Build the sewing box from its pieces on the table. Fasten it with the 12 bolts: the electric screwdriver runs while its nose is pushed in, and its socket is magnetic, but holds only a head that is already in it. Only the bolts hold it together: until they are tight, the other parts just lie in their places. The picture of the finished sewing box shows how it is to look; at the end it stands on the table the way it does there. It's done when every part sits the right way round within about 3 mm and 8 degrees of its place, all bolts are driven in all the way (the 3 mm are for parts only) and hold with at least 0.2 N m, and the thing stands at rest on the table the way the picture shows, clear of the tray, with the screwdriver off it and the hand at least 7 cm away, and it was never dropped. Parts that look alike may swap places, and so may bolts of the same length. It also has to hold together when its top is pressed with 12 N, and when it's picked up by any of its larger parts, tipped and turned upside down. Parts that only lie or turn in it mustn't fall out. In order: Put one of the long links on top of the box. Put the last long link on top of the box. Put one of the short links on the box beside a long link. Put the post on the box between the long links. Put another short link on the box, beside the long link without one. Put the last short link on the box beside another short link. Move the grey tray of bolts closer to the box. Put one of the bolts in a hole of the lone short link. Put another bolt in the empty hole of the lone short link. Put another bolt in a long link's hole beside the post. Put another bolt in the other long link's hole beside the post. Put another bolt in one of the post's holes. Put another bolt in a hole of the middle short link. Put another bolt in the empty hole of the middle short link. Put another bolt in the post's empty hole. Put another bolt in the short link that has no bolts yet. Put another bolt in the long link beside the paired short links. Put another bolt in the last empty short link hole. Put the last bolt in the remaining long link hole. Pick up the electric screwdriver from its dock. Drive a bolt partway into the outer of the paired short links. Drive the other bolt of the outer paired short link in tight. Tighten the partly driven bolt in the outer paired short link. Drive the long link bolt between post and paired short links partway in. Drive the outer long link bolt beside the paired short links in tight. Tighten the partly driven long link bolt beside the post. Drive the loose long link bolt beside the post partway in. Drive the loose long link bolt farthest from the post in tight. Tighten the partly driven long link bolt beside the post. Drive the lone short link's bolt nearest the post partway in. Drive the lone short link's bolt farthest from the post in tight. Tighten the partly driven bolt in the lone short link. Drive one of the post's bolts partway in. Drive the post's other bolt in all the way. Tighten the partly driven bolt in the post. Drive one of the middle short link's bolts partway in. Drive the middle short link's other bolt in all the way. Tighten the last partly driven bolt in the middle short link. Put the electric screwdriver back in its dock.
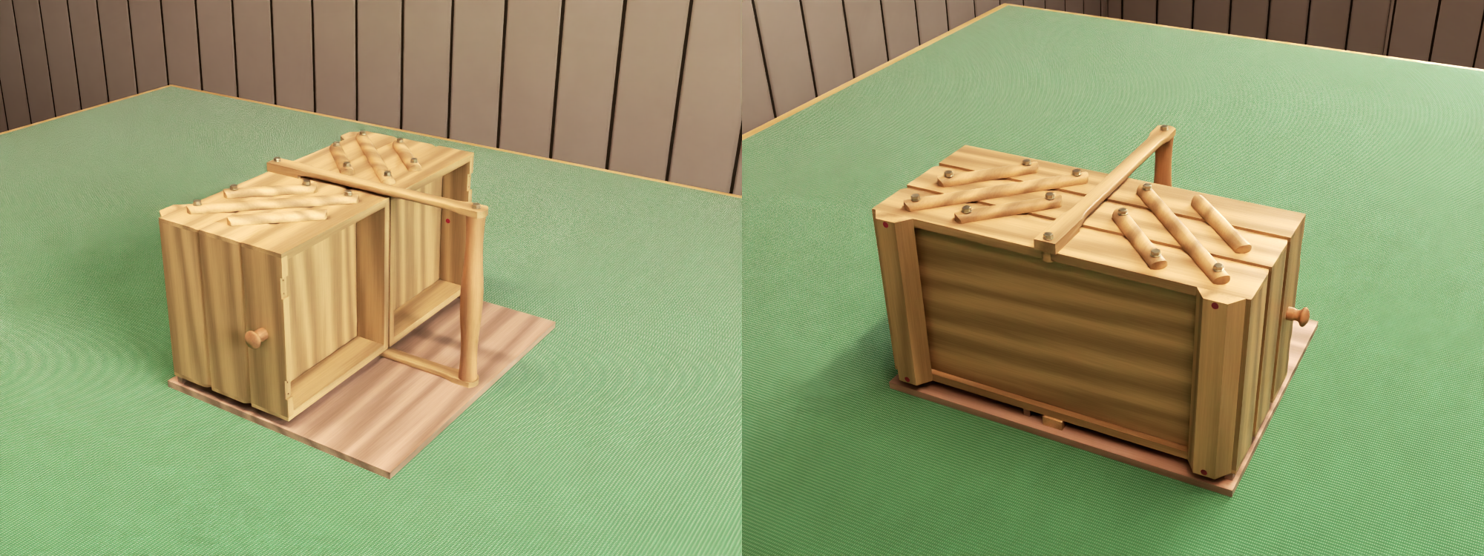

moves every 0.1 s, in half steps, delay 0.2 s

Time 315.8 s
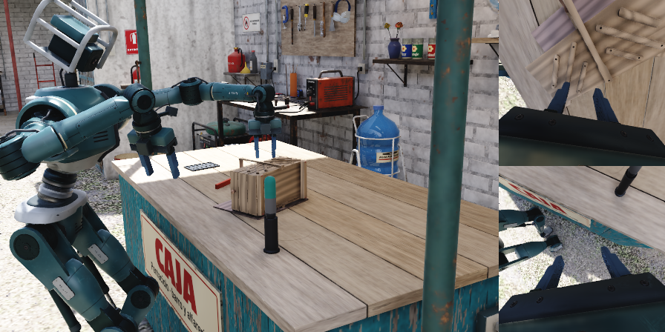C514 R439584572515594531590500457070e370559526 L510601687500600500600500505045e445546726

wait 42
L498500501
R503502500500504500500 L495498504502506499500
R506502500498510501505 L489496509503514500505
R510504499497516503500 L483494514503526500500
R513506499496522501500 L477494520503534500500
R516508500496526501500 L477494523504538499500
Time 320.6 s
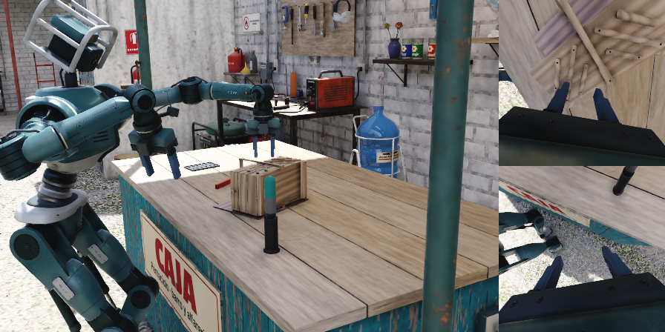C514 R440584572516594529587500452075e371559526 L507600689500600502600500495050e444545730

R516508500497528503500 L476492524504538499500
R516508500497528503500 L477492523504538499500
R516508500497528503503 L476492521504538499500
R513508499497528503500 L476492521504538499500
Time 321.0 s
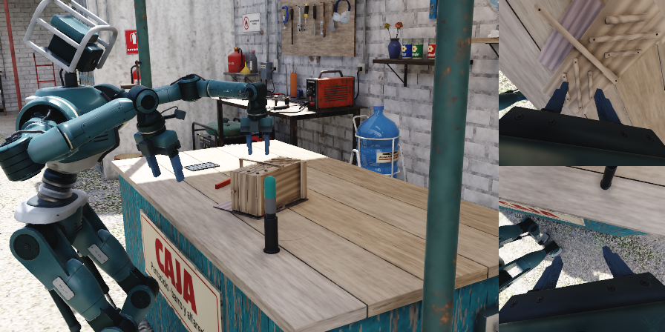C514 R444586572520595523576500435075e373560527 L502599693502600504595499468050e442543738

R514508498495528504505 L474492522504540499505
R513508499495528504500 L474492522504540499500
R513508499497528503500 L476494521504538499500
R513508499497528503500 L476494521503538497500
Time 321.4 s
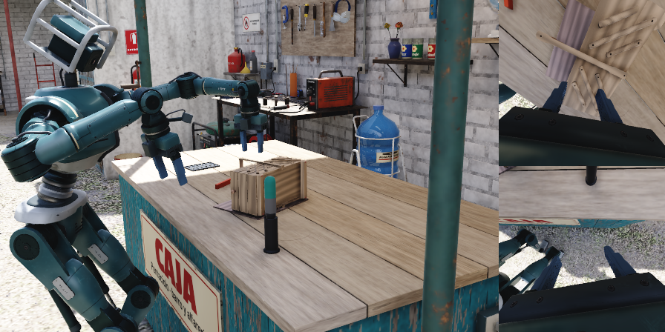C514 R447588572521596516561500421081e376561528 L497597698505600507581500442055e439542746

R514508498498528504503 L476492521503538497500
R516506500498530504500 L477492523503538497500
R516508500498530504500 L476494521503538497500
R514508501498528504500 L476494521503538497500
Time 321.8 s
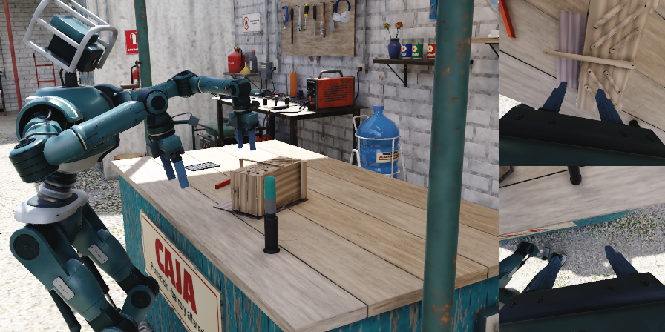C514 R450589572521597510544500410084e380562529 L492595703509599507563500422055e435541753

R513508499498528504504 L479492521502538496505
R513508499498528504500 L479490521502538496500e475492535
R513508499498528504500 L476492521502538496500
R513508499498528504500 L476492521502538496500
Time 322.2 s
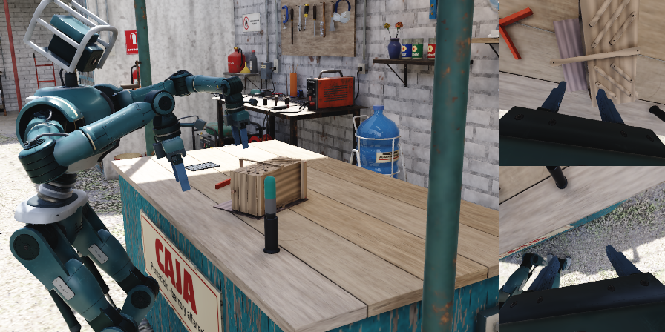C514 R453591573520598505524500403088e384562530 L487594707514599505538500408060e430541761

R513508499500528506504 L479494521502538496500
R514506501500528506500 L479492521502538496500
R514508501498530504500 L476492521502540496500
R514508501498530504500 L476492521499540496500
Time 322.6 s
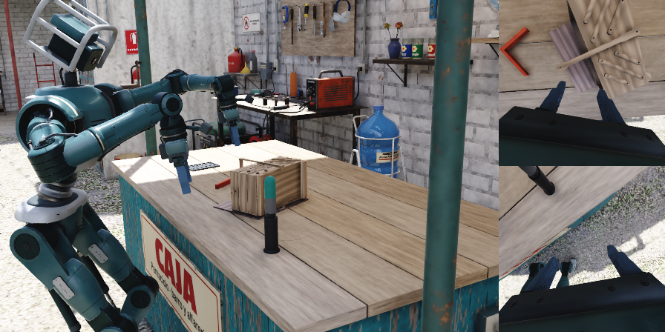C514 R456592573516599500504500400092e389563532 L482592712518598502511500401060e425541768

R513508499501528504504 L476494521499538496504
R514508501501528504500 L476494518499538496500
R513508502501528504500 L478492517499538496500
R513508502501528504500 L476492518499538496500
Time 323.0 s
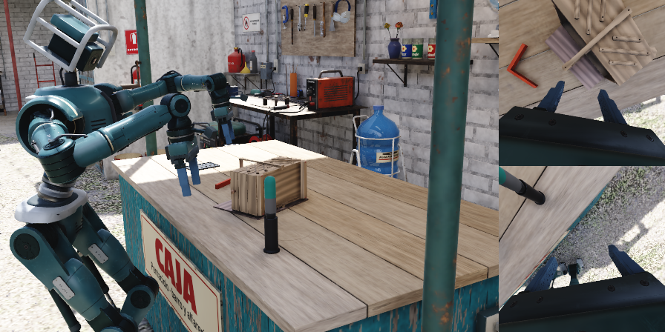C514 R459594573513599497482500402096e393564534 L477591716522598496483500402064e418543775

R513508502501528504504 L476492518499538496500
R513508502501528504500 L475492520499538496500
R513506502501528504500 L475494520497538497504
R513506502501528504500 L476494518497538497500
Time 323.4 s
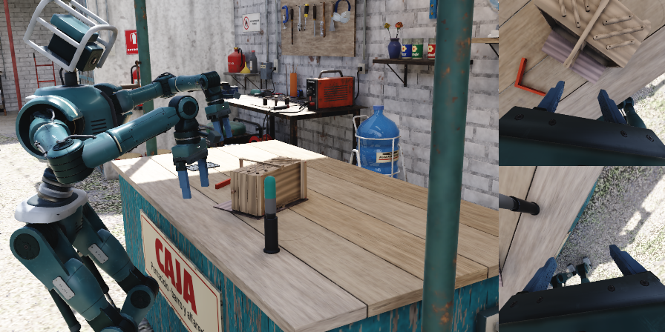C514 R462596574509600496462499407100e397565536 L472589720523597489456500410064e411545781

R513508502501528504504 L476494518497538497500
R513508502503528503500e514496507 L475492520497538497500
R513508502503530503500 L473492521497540497500e465506517
R511506501503530503500 L473492521497540497500
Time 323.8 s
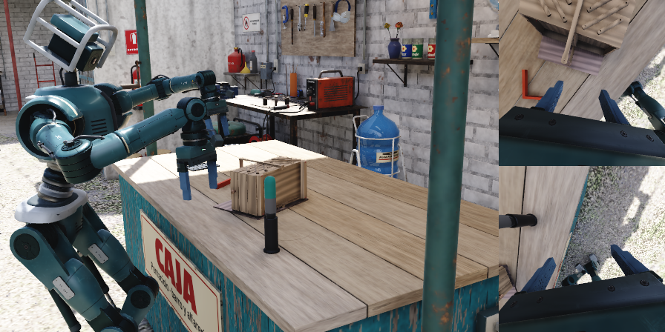C514 R465597575505600496444499417104e401565538 L467588724521596481433500426068e403549786

R513508502503528503504 L475490517496538498500
R513512502504528505500 L473496518496538498500
R515508502504528505500 L473492518496538498505
R514508504503524503500 L472494519496538498500
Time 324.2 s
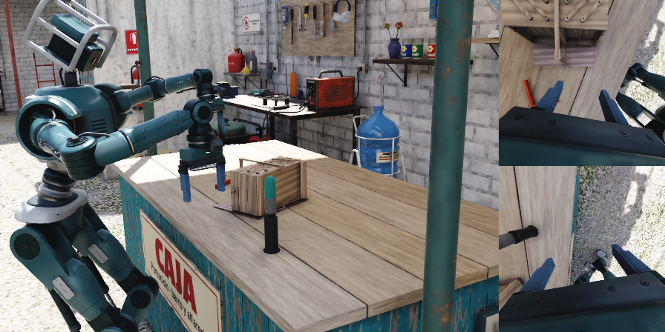C514 R468599575501600497428499431108e403564540 L462586728517595473415500448068e396550789

R513508502501522502500 L475494517496536498497
R508506501503518500500 L481496511497528500500
R504502502503512500500 L487496509500518500500
L493498504500510500500
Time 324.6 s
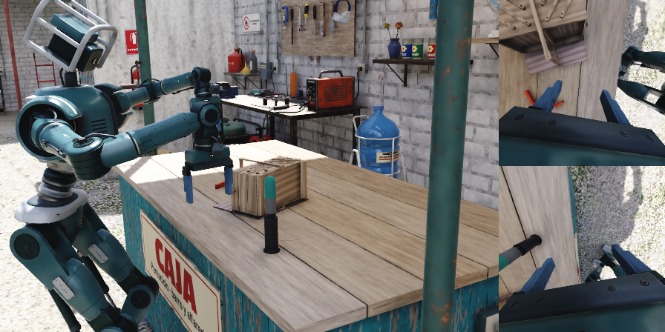C514 R471600575499600499418499443108e405565542 L457585732510594467405500470069e392551791

R501500502
hold
hold
hold
hold
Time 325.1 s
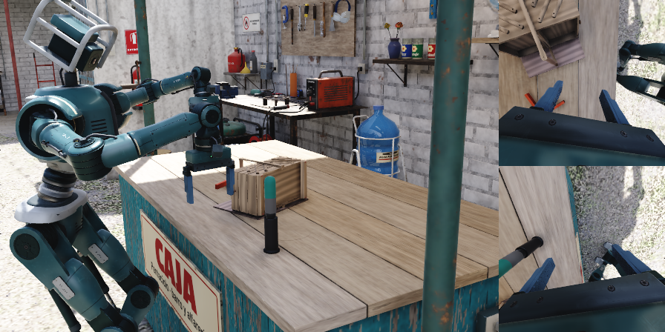C514 R471600576499600500416499445108e405565542 L456584732509594467403500474069e391551791

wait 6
B500500501
B499503509
B497507523
B495512540
L500500503 B493516555
B491519565
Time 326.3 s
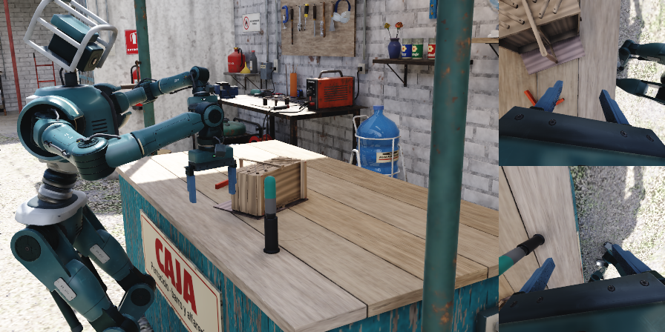C514 R474601582499600500419499442108e412565548 L452584738510594467404500470069e383551796

B491521570
B491521569
B491519565
B492516556
